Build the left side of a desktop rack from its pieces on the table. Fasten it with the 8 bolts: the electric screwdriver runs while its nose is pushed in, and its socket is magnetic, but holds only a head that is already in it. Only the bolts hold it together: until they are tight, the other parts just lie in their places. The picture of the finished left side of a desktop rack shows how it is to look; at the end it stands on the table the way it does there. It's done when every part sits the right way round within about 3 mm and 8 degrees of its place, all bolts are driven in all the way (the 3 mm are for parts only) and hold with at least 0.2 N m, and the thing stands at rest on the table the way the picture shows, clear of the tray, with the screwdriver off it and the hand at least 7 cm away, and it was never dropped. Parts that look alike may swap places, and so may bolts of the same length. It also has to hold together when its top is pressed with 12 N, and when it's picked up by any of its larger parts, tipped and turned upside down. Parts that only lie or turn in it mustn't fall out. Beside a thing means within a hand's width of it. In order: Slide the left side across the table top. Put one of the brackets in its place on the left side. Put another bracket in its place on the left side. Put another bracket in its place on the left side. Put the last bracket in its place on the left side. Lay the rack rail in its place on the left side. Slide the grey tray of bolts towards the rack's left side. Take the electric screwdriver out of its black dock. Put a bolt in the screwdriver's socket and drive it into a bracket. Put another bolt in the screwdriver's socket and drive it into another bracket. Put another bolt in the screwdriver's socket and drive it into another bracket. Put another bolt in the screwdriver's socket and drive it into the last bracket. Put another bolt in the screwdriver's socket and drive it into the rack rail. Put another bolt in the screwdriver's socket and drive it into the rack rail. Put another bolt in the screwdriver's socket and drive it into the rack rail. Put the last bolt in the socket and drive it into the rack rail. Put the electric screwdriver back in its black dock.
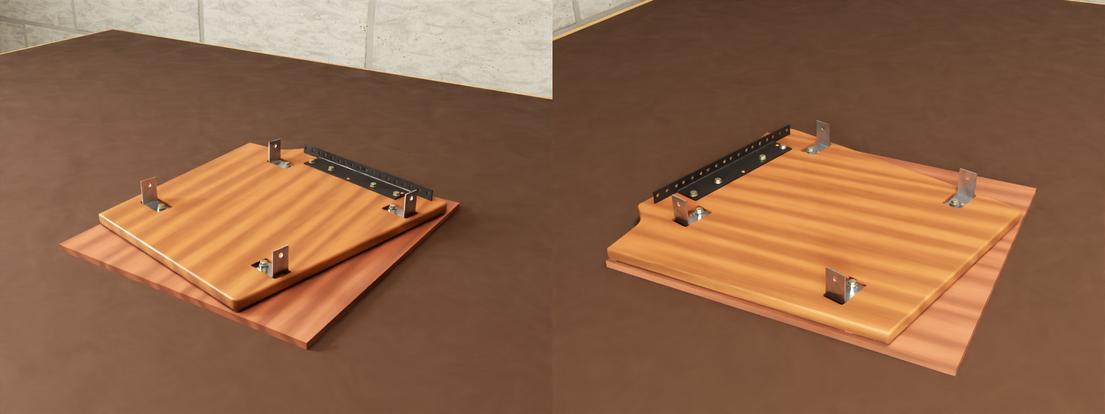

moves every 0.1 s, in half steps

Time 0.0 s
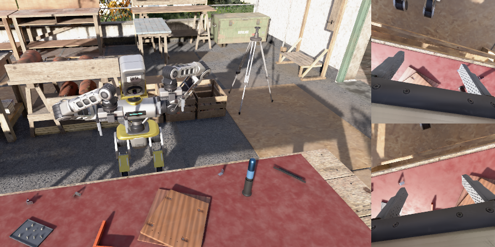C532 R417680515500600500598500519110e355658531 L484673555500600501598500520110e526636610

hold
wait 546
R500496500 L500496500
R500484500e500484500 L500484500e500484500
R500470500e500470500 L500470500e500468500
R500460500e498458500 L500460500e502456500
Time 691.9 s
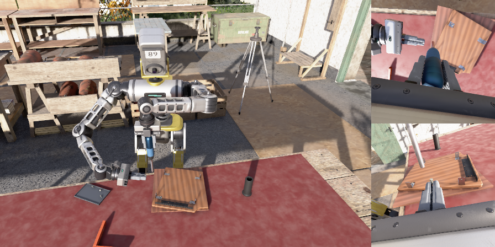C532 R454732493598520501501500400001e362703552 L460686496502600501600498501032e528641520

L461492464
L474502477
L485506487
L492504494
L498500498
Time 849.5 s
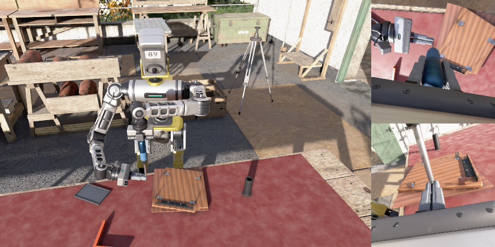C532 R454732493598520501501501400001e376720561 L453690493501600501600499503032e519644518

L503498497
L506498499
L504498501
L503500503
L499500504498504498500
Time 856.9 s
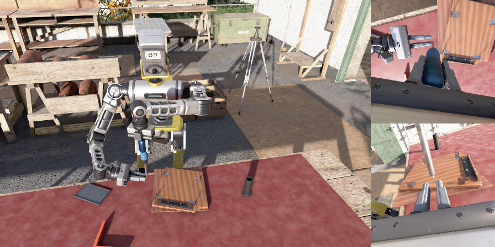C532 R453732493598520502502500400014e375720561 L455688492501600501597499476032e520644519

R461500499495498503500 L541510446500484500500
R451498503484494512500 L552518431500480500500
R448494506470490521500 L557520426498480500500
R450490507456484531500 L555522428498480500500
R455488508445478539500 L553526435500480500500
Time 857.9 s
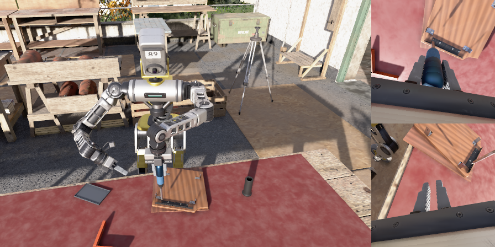C532 R428727497570572502556448436014e357704558 L474702467501600501600499501032e524652517

R449484511457448545500
R449484511463442545500
R449484511469440546500
R449482511474438547500
R449482511478436546500
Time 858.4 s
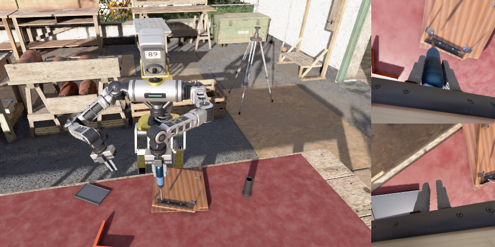C532 R414723500532595501595468495014e353693553 L474703467501600501600499501032e524652517

R453482511485440542500e488446476
R461482507490446539500e485432477
R470486505494460530500e488440482
R479490505498474519500e491460490
R488496503500486508500
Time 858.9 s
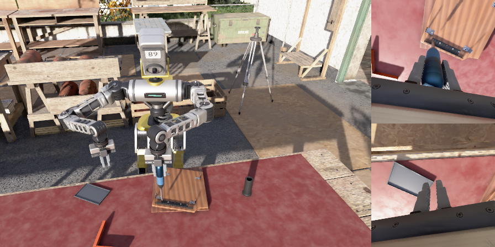C532 R404719502501600500592500539014e350679548 L474703467501600501600499501032e524652517

R496498501
hold
hold
hold
hold
hold
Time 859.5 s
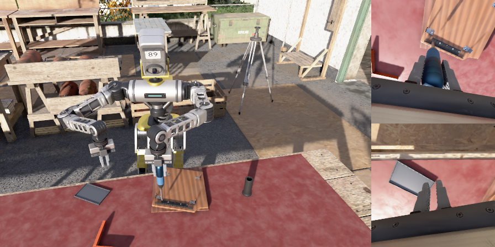C532 R404719502500600500591500540014e350679548 L474702467501600501600499501032e524652517

hold
hold
hold
hold
hold
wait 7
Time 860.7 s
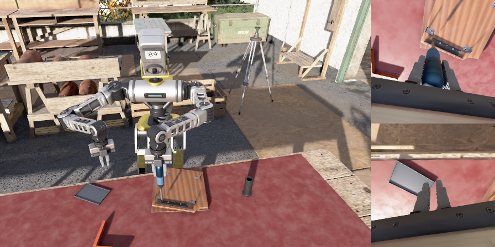C532 R404719502500600500591500540014e350679548 L474703467501600501600499501032e524652517

hold
hold
hold
hold
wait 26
L500502502
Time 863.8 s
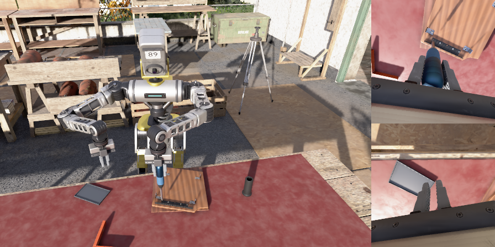C532 R404719502500600500591500540014e350679548 L474703467501600501600499501032e524652517

L500506502
L501510504
L501510504
L499506504
L498504500
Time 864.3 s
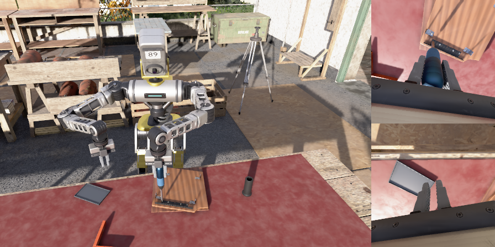C532 R404719502500600500591500540014e350679548 L474705468501600501600499501032e526653517

L500502498
L502502500
L503500505
L499500506
L494500499
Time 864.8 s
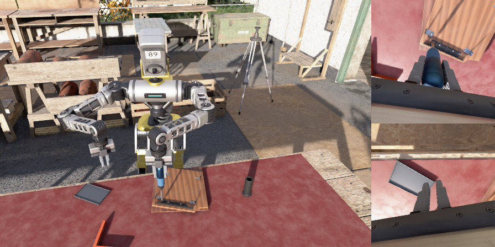C532 R404719502500600500591500540014e350679548 L474706468501600501600499501032e526653517

L495500495500498500500
L505500497
L507498503
L499496504
hold
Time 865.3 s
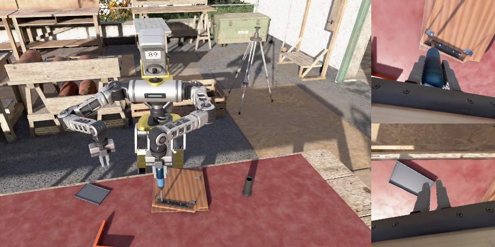C532 R404719502500600500591500540014e350679548 L474706468501600501600499502032e526654517

L497498495
L503498495
L505500503
hold
L498500500
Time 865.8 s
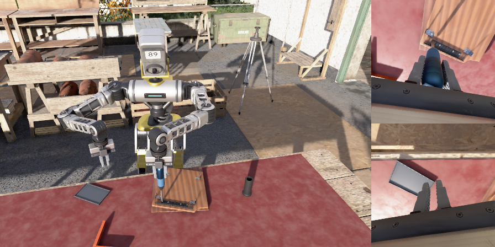C532 R404719502500600500591500540014e350679548 L475706468500600501600500502032e526654517

L498500498500500498500
hold
hold
L500498500
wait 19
L500500498
L502500498
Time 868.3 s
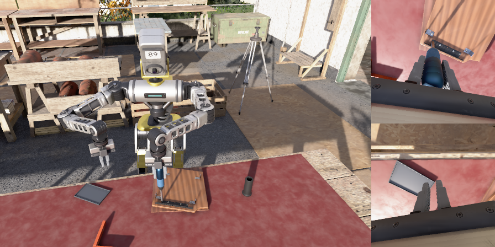C532 R404719502500600500591500540014e350679548 L474707468501600501600499502032e525654517

L502500502
L501500506
L499500504
L496498499
L499498496
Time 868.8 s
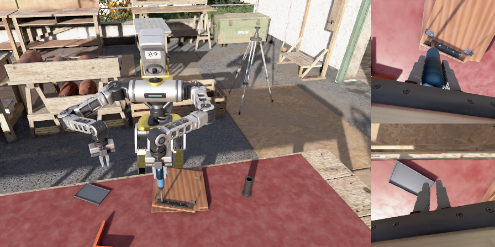C532 R404719502500600500591500540014e350679548 L474707468501600500600499502032e526654517

L504498499
L503498503
L497500505
L496500501
L499500496
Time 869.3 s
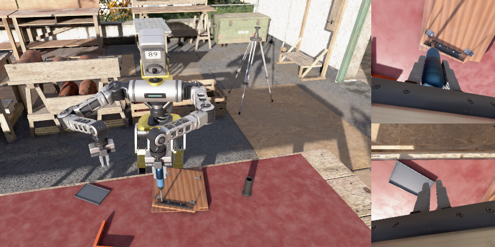C532 R404719502500600500591500540014e350679548 L474707468501600500600499502032e526654517

L503500497
L505498503
L499498504
L494500499
L497500497
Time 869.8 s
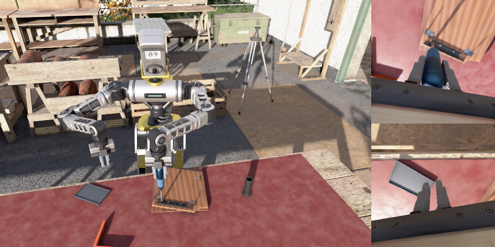C532 R404719502500600500591500540014e350679548 L474707468501600500600499502032e526654517

L503500497
L504500501
L499500504
hold
L500500500
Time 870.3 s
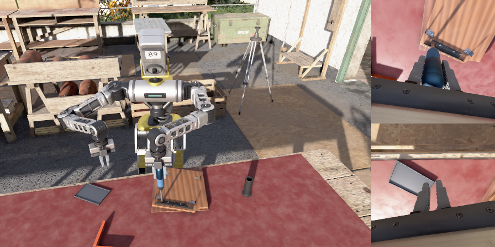C532 R404719502500600500591500540014e350679548 L474707468501600500600499502032e526654517

L502500498
L500500498
hold
L500500500
hold
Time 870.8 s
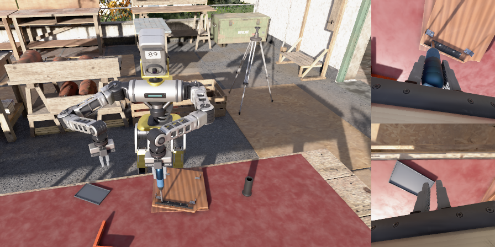C532 R404719502500600500591500540014e350679548 L474707468501600501600499502032e526654517

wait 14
L500502500
hold
L500504500
L500506500
L500508498
L500508498
L498508500
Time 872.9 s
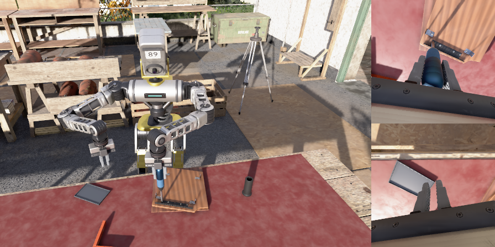C532 R404719502500600500591500540014e350679548 L474708468501600501600499502032e525654517

L498508500
hold
L500508498
hold
hold
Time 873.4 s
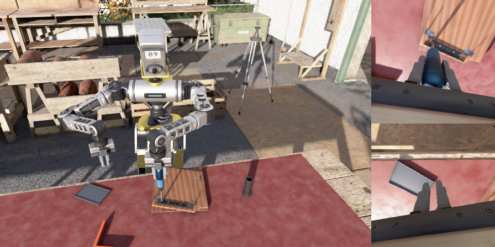C532 R404719502500600500591500540014e350679548 L474708468501600501600499502032e525655517

L500508500
hold
L502508500
L502510500
hold
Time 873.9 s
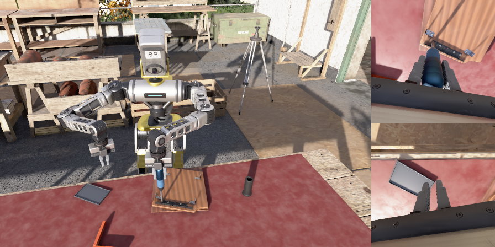C532 R404719502500600500591500540014e350679548 L474708468501600501600499502032e526655517

hold
hold
hold
L500510500
hold
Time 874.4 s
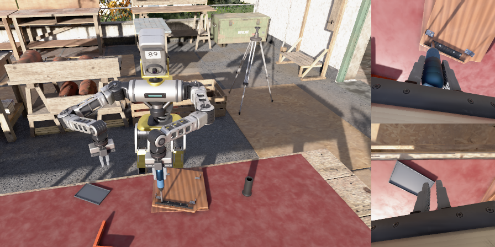C532 R404719502500600500591500540014e350679548 L474708468501600500600499502032e526655517

hold
hold
L500510500
hold
L502510500
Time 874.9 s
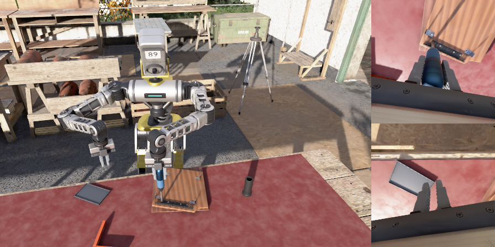C532 R404719502500600500591500540014e350679548 L474709468501600500600499502032e526655517

hold
hold
hold
hold
hold
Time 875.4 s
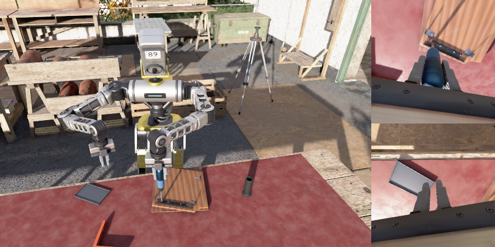C532 R404719502500600500591500540014e350679548 L474709468501600500600499502032e526655517

hold
hold
hold
hold
hold
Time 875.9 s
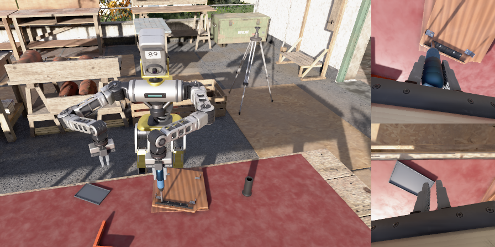C532 R404719502500600500591500540014e350679548 L474709468501600500600499502032e526655517

hold
hold
hold
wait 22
L500506498
L500502498
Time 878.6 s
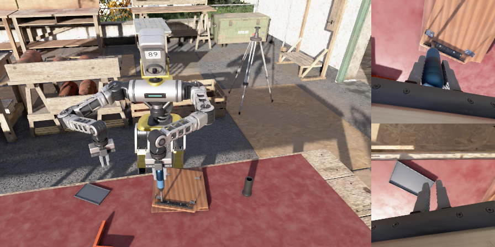C532 R404719502500600500591500540014e350679548 L474709468501600501600499502032e526655517

L500500500
L502498500
L502498500
L502498498500498500500
L500498500500496498500
